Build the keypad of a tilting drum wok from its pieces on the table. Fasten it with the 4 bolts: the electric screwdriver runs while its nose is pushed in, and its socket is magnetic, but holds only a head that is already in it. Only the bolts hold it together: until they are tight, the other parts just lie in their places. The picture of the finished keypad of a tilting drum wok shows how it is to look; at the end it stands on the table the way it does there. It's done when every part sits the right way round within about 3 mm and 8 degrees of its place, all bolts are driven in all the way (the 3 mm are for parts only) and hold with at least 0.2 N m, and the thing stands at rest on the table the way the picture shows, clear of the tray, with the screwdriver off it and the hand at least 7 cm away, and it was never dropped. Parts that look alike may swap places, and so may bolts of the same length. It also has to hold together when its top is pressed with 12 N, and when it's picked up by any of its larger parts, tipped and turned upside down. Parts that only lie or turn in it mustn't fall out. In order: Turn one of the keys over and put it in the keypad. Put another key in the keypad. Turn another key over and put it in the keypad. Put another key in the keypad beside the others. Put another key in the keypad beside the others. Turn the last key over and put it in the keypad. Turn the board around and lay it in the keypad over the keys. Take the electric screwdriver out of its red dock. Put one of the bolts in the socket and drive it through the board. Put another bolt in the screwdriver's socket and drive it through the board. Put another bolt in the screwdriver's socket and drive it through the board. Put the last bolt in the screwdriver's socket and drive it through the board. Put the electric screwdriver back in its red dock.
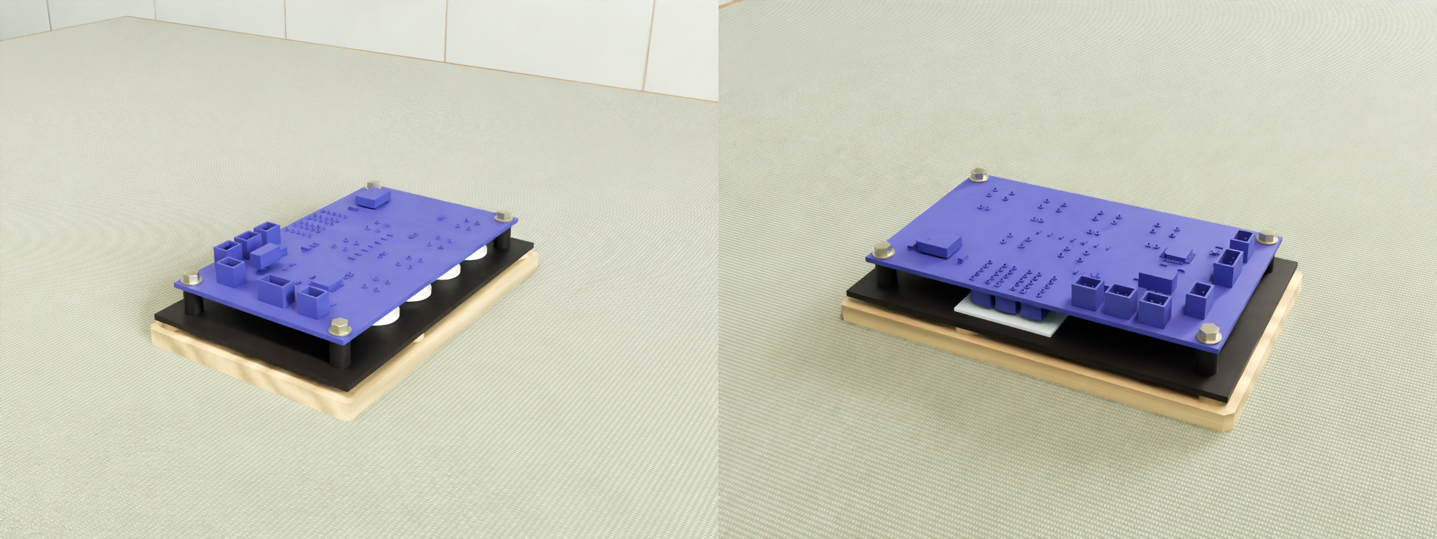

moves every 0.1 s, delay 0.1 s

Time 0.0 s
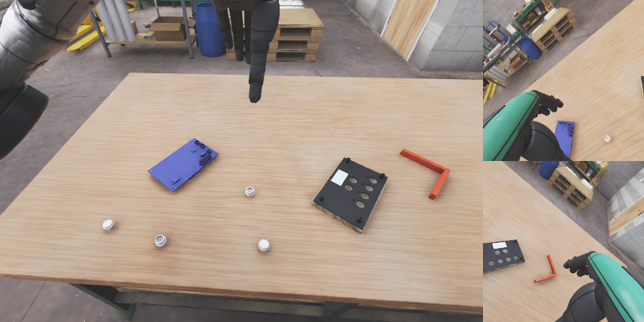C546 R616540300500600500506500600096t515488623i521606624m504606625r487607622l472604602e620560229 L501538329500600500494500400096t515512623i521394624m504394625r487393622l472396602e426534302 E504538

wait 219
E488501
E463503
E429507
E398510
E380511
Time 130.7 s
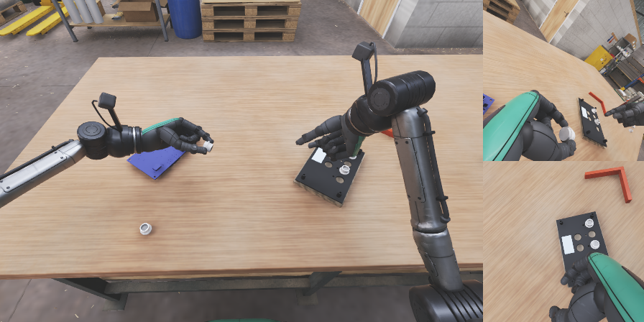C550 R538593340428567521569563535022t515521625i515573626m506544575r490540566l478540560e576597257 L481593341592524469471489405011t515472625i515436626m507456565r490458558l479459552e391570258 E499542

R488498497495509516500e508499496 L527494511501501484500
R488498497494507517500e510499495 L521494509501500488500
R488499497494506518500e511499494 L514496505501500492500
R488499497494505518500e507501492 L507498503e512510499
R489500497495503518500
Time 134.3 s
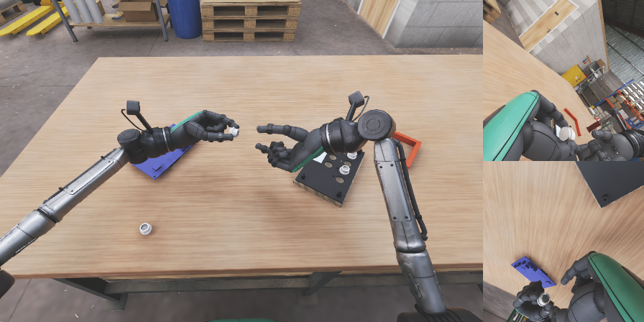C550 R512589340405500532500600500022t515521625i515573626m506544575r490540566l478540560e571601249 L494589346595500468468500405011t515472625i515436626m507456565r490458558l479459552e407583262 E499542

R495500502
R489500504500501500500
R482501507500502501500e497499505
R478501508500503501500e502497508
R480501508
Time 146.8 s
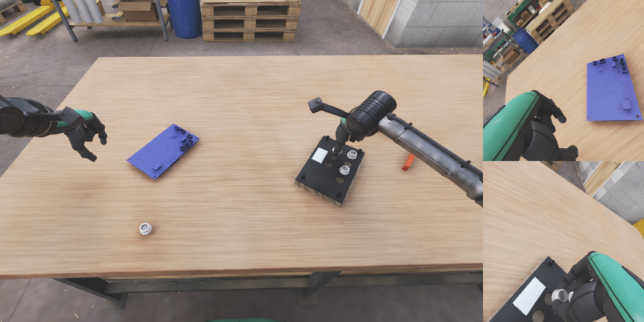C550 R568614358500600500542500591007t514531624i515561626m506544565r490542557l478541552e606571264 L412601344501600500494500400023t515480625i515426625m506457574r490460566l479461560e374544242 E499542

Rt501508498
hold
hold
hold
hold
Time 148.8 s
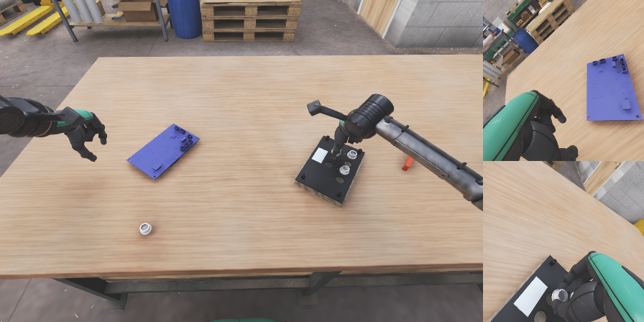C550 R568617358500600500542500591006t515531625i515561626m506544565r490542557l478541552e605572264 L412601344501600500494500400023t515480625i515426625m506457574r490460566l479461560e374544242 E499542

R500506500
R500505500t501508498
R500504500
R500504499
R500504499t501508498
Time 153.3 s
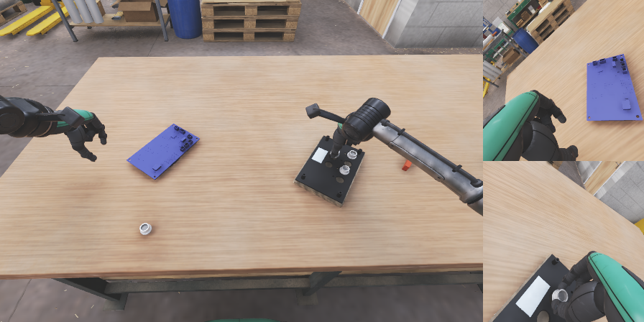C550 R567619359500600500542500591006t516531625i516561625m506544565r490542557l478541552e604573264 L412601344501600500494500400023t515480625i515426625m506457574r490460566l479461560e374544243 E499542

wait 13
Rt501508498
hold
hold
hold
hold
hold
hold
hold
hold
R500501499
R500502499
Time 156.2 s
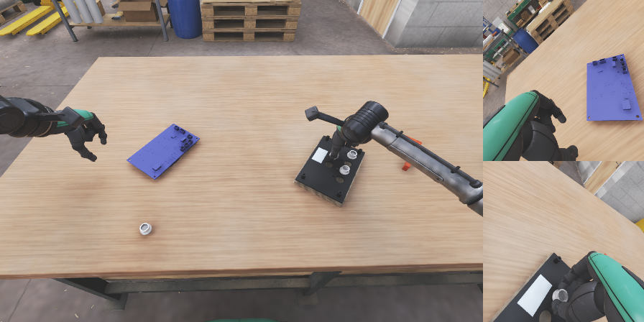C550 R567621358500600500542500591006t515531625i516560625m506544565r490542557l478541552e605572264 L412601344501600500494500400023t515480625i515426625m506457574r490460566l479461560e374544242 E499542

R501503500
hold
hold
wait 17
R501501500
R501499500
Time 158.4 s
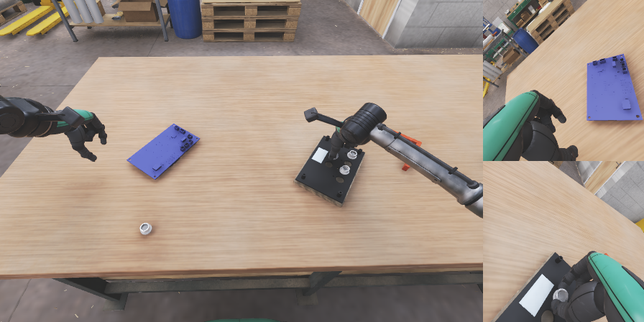C550 R567621359500600500542500591007t516531625i516560625m506544565r490542557l478541552e604573264 L412601344501600500494500400023t515480625i515426625m506457574r490460566l479461560e374544243 E499542

R500496500
R500493500
R500493500t500509498
R500495500
hold
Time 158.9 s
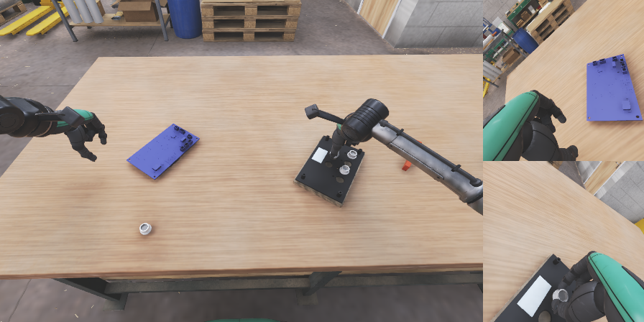C550 R567619358500600500542500591006t515531625i516561625m506544565r490542557l478541552e605572264 L412601344501600500494500400023t515480625i515426625m506457574r490460566l479461560e374544242 E499542

hold
R500499500
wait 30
R501500499501500502500
R501501499502500503500
R501502498502500505500
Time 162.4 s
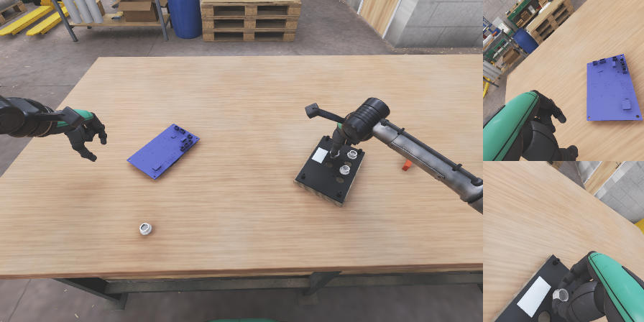C550 R567619359499600500542500591006t515532625i516561625m506544565r490542557l478541552e605572264 L412601344501600500494500400023t515480625i515426625m506457574r490460566l479461560e374544242 E499542

R500503498502500506500
R501504499502500504500
R501504499
R500504500
R500504500
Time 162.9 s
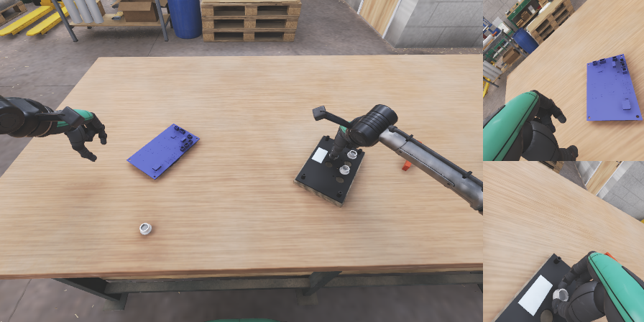C550 R567620358492600504542500591006t515532625i516561625m506544565r490542557l478541552e607572261 L412601344501600500494500400023t515480625i515426625m506457574r490460566l479461560e374544243 E499542

R500504500
hold
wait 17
Rt500508497
hold
hold
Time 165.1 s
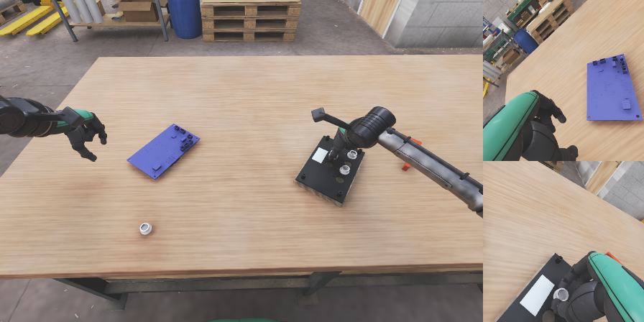C550 R567621358492600504542500591006t516532625i516561625m506544565r490542557l478541552e607573261 L412601344501600500494500400023t515480625i515426625m506457574r490460566l479461560e374544243 E499542

hold
hold
hold
hold
hold
hold
hold
hold
hold
hold
Rt499508498
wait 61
Ri501493498
hold
hold
hold
hold
hold
hold
hold
hold
hold
hold
hold
hold
Rt500508498
hold
hold
hold
Rt500504499i500496499
Rt500501500i500499500
Rt500499500i500501500
Rt500498500i500502500
Rt500499500
hold
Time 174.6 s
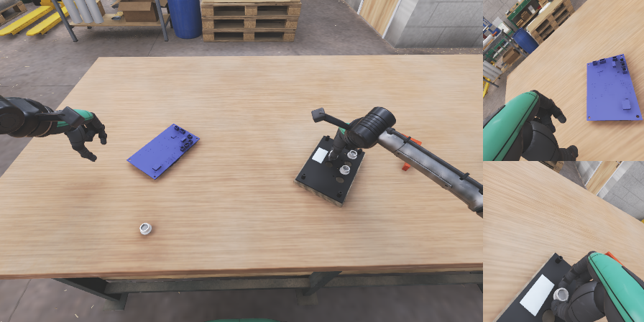C550 R567622358492600504542500591009t516530624i516563625m506544565r490542557l478541552e607573261 L412601344501600500494500400023t515480625i515426625m506457574r490460566l479461560e374544243 E499542

Rt500499500i500502500
hold
Rt500497500i500503500
hold
Ri500503500
R500499500
R500495500i499502500
R501488499
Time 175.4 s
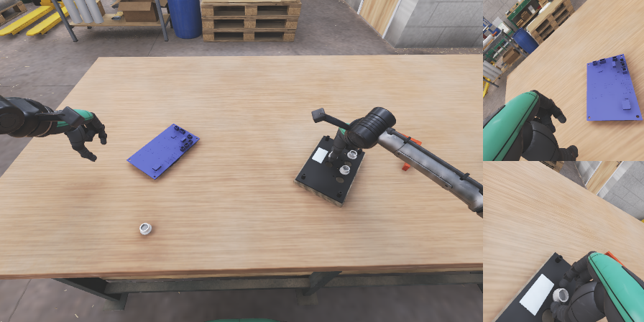C550 R567622358492600504542500591014t516527624i516567625m506544565r490542557l478541552e607573261 L412601344501600500494500400023t515480625i515426625m506457574r490460566l479461560e374544243 E499542

R501483499m500499504r500499504l500499502
R500480500m500500503l501498503
R499481501t499499500m500498504l501499505
R499487501m500500506r500500502
R500494500r500500502l500500503
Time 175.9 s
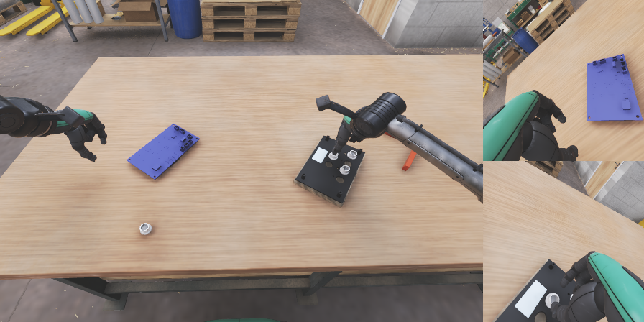C550 R567613358492600504542500591014t515526624i515568625m506543569r490541561l479539556e608570262 L412601344501600500494500400023t515480625i515426625m506457574r490460566l479461560e374544243 E499542

R500498500500500501500r500500502
R500499500r500500502l500500502
Rm500501501r500500502
hold
Rr500500501
Rr500499501
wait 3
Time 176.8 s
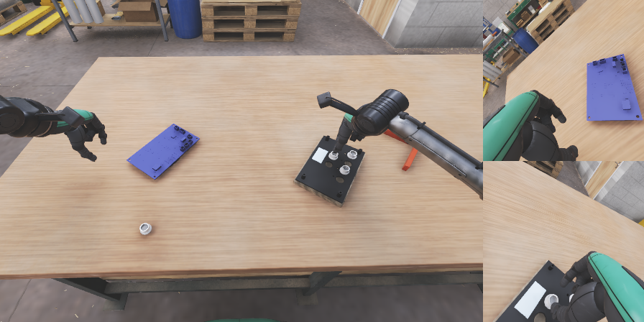C550 R567612358491600504542500591015t515526624i515568625m507544574r490540566l479539560e608570262 L412601344501600500494500400023t515480625i515426625m506457574r490460566l479461560e374544242 E499542

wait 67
R499499499t500496500i500504500
R497499499500499500500
R491498497500498499500t500496500
R481497493500496499500
R471494488500493499500t500498500i500501500
R461492484500491499500i500501500e496502505
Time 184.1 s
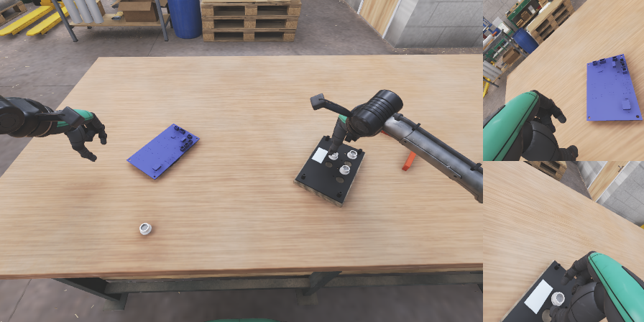C550 R562611356492600503538500593021t515521624i515572625m507544574r490540566l479539560e607571262 L412601344501600500494500400023t515480625i515426625m506457574r490460566l479461560e374544242 E499542

R454490481501490499500i500502500
R451491478500489499500i500501500
R450493476500488499500
R451495476500488499500
R450496477500489499500
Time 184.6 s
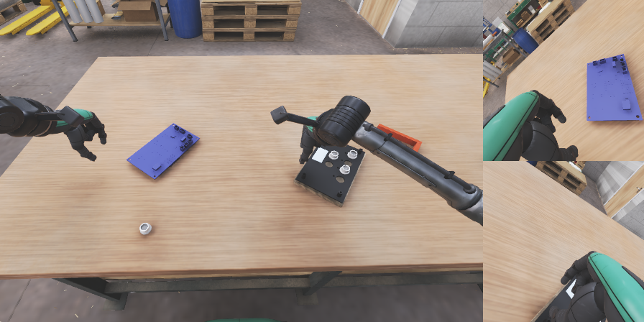C550 R537607345494600503519498598023t514520624i515574625m507544574r490540566l479539560e602573266 L412601343501600500494500400023t515480625i515426625m506457574r490460566l479461560e374544242 E499542

R449497477500489499500e479508513
R449497477500488499500
R450498476500488499500
R450498475499488499500
R450499476499489499500
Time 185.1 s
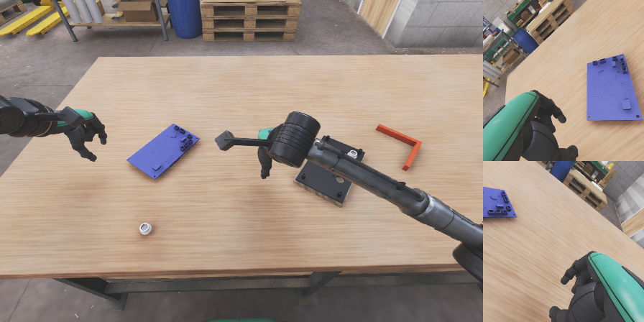C550 R511606333496600502498498600023t515520624i515574625m507544574r490540566l479539560e591578272 L412601344501600500494500400023t515480625i515426625m506457574r490460566l479461560e374544242 E499542

R450501478500489499500e469505513
R450502479500488499500
R449503478500488499500
R449504478500489500500
R450503478500489500500
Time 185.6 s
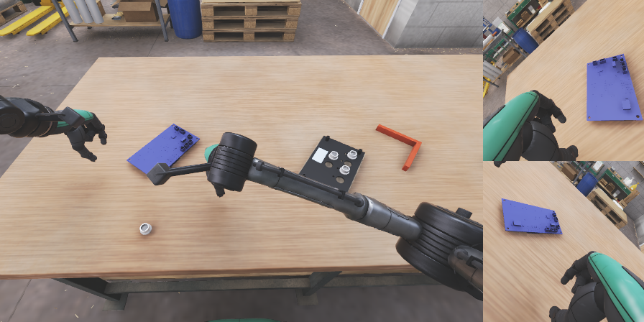C550 R484607321498600501477498597023t515520624i515574625m507544574r490540566l479539560e574582278 L412601344500600500494500400023t515480625i515426625m506457574r490460566l479461560e374544243 E499542

R452503479500488499500e465500507
R452503480500488499500
R451505479499489500500
R451508478499489500500
R454512480500490500500e466497499
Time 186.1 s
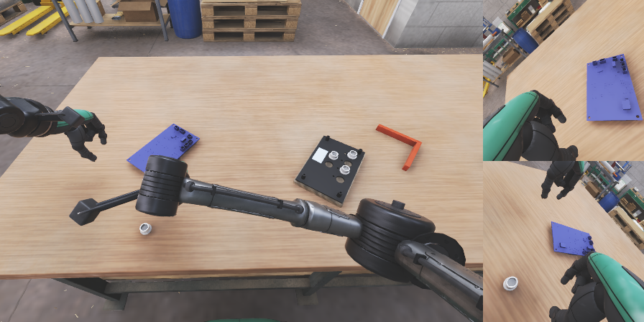C550 R458609310499600500458500591023t515520624i515574625m507544574r490540566l479539560e554583281 L412601344500600500494500400023t515480625i515426625m506457574r490460566l479461560e374544242 E499542

R461514483500492500500e473491503
R474516488500494500500e485489506
R487516493e494491507
R496511497500499501500e500493506
R499505499
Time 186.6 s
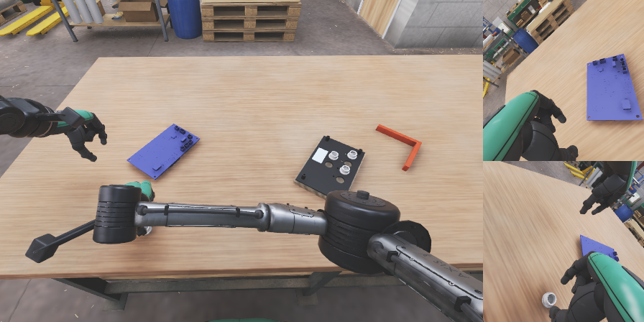C550 R444617303500600500448500585023t515520624i515574625m507544574r490540566l479539560e542579283 L412601344501600500494500400023t515480625i515426625m506457574r490460566l479461560e374544243 E499542

hold
hold
hold
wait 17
R500500500e500497503
R500502500
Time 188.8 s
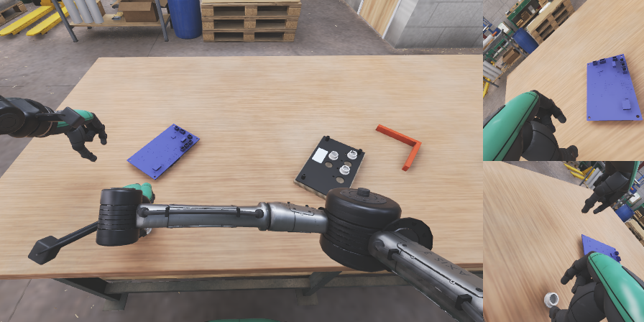C550 R443618303500600500448500585023t515520624i515574625m507544574r490540566l479539560e542578283 L412601344501600500494500400023t515480625i515426625m506457574r490460566l479461560e374544243 E499542

R501506500e501494505
R501511499e502493506
R501513499
R501513499
R500510499
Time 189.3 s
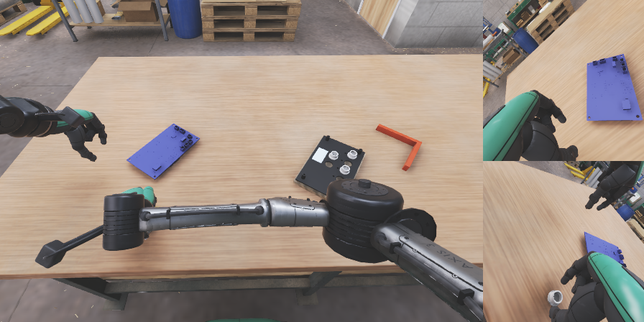C550 R444621303500600500448500585023t515520624i515574625m507544574r490540566l479539560e543576285 L412601344501600500494500400023t515480625i515426625m506457574r490460566l479461560e374544242 E499542

R501506500
R501503500
hold
hold
Rt501503500i500497500
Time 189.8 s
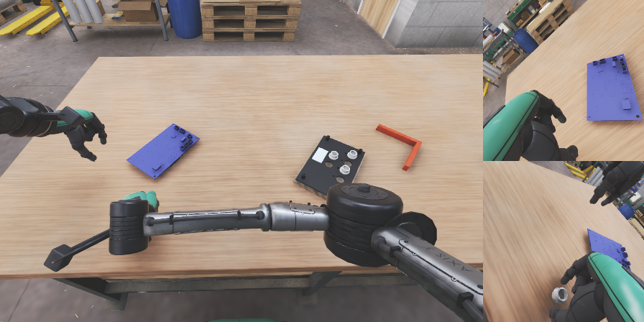C550 R444625303500600500448500585023t515520624i515574625m507544574r490540566l479539560e543577285 L412601344501600500494500400023t515480625i515426625m506457574r490460566l479461560e374544242 E499542

Rt501505500i500496500
Rt500505500i500496500
Rt500504500i500496500
Rt500503500i500496500
Rt500503500i500496500
Rt500504500i500495500
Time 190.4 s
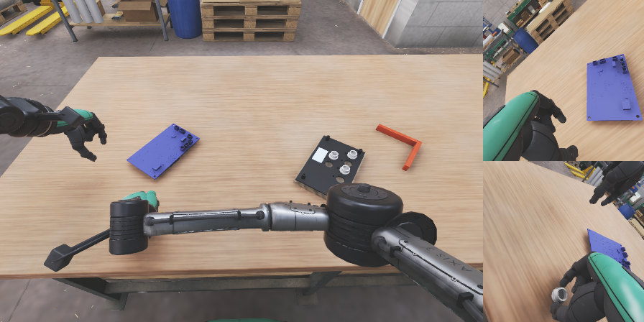C550 R444625303500600500448500585014t515527624i515567625m507544574r490540566l479539560e543577285 L412601344501600500494500400023t515480625i515426625m506457574r490460566l479461560e374544242 E499542

Rt500504500i500495500
Rt500504500i500495500
Rt500504500i500495500
Rt500502499i500497499
Rt500506498i501493498m500500497r500501498l500500498
Rr500500497l501500497
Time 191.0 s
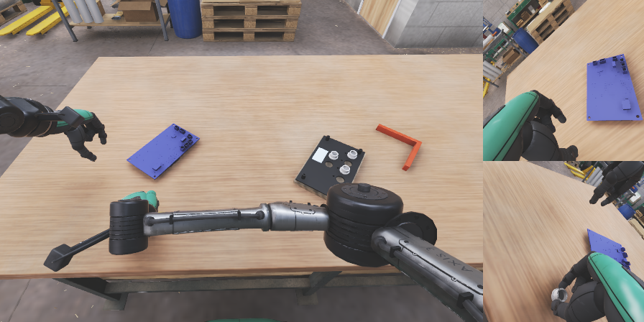C550 R444624303500600500448500585008t515530625i515563626m507544574r490540566l479539560e543577285 L412601344501600500494500400023t515480625i515426625m506457574r490460566l479461560e374544242 E499542

Rt500508498i501493498m500500497
Ri501493498m500500497r500500497l501501498
Rm500500497r500500497l500500498
Rm500500497l500500498
Rt501507498m500500497r500500497l500500498
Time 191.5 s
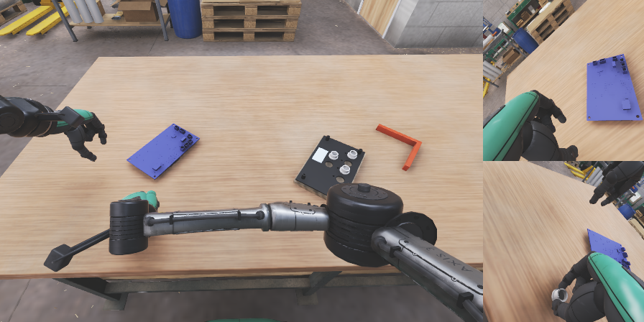C550 R444625303500600500448500585007t515531624i515562625m507544569r490540562l479540556e543577285 L412601344501600500494500400023t515480625i515426625m506457574r490460566l479461560e374544242 E499542

Rm500500497l500501498
Rm500500497r500501498l500501498
hold
Rr500501499l500501499
Rr500501499
hold
Rr500501499
Rt501507499
hold
